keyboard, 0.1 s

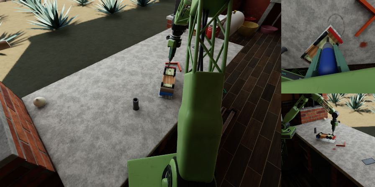R 244 545 879, -6 99 -12, 70 13 71, 32. Base. Head -8 48. Camera 739, 0 74 67, 100 0 0

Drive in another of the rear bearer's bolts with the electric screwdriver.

> d3 w3 k2 j1 x32
